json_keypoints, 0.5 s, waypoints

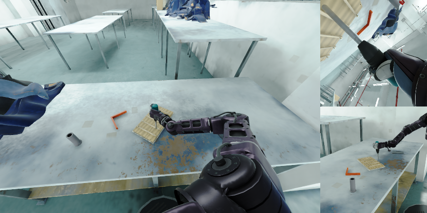R 546 -302 195, 82 -57 -7, 57 82 -7, 0, tips 14 38 101, 17 44 103, 4 39 102, -10 43 102, -23 52 91. Base. Head -34 44. Camera 119 -49 694, 59 -40 -70, -56 -83 0
{"arm": {"points": [447.4, -233.3, 203.5, 540.0, -309.9, 195.7, 551.3, -293.4, 194.4], "thumb": [14.4, 37.9, 100.9], "index": [17.0, 44.2, 103.4], "middle": [4.4, 39.3, 101.7], "ring": [-10.2, 42.9, 102.5], "little": [-22.7, 51.7, 91.4]}, "base": [0.0, 0.0, 0.000], "head": [-0.594, 0.776]}

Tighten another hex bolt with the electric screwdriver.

{"arm": {"points": [441.9, -238.3, 200.0, 534.6, -315.0, 205.6, 546.0, -298.6, 204.4], "thumb": [17.6, 55.0, 92.9], "index": [16.6, 26.6, 93.6], "middle": [4.4, 38.2, 100.9], "ring": [-10.2, 43.7, 102.5], "little": [-22.1, 50.9, 91.2]}, "base": [0.0, -0.1, 0.000]}
